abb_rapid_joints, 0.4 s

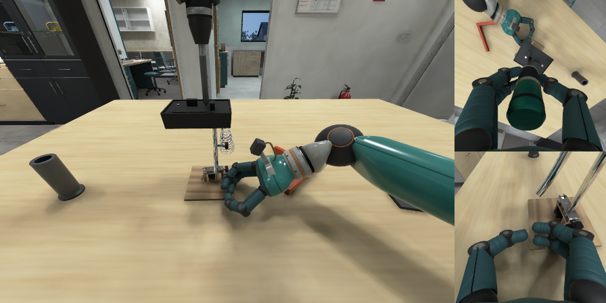R joints 33 30 -35 91 87 -58 25, 413 6 18, 0 84 -54, 100 1 1, 6, tips 0 -12 129, 12 11 131, -12 11 130. L joints 106 41 -64 87 102 -103 12, 461 38 344, 0 -1 -100, -51 86 -1, 22, tips 0 19 144, 12 -20 146, -12 -20 145. Torso joints 476. Base. Head 0 35. Camera 194 0 286, 82 0 -57, 0 -100 0
T_ROB_R: MoveAbsJ [33.3,30.1,-35.3,90.8,86.7,-58.4,25.3], vmax, fine, tool0;
T_ROB_R: g_MoveTo 5.9;
T_ROB_R: Set_thumb [0.0,-12.1,129.3];
T_ROB_R: Set_index [11.5,10.8,130.8];
T_ROB_R: Set_middle [-11.5,11.1,130.3];
T_ROB_L: MoveAbsJ [106.0,40.6,-63.6,86.7,101.6,-102.5,11.9], vmax, fine, tool0;
T_ROB_L: g_MoveTo 21.9;
T_ROB_L: Set_thumb [0.0,19.1,144.4];
T_ROB_L: Set_index [11.5,-19.9,145.8];
T_ROB_L: Set_middle [-11.5,-19.9,145.5];
Set_torso [475.8];
Set_base [0.0,0.0,0.0];
Set_head [0.1,35.1];

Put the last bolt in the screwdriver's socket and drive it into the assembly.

T_ROB_R: MoveAbsJ [33.3,29.4,-35.6,88.7,87.0,-58.5,23.8], vmax, fine, tool0;
T_ROB_R: g_MoveTo 16.2;
T_ROB_R: Set_thumb [0.0,-11.5,129.2];
T_ROB_R: Set_index [11.5,10.5,130.8];
T_ROB_R: Set_middle [-11.5,30.2,141.3];
T_ROB_L: MoveAbsJ [105.6,40.7,-63.7,87.0,101.1,-102.1,11.8], vmax, fine, tool0;
T_ROB_L: g_MoveTo 6.6;
T_ROB_L: Set_thumb [0.0,-5.0,133.4];
T_ROB_L: Set_index [11.5,-1.0,138.7];
T_ROB_L: Set_middle [-11.5,2.0,135.7];
Set_torso [474.8];
Set_base [0.2,0.0,0.0];
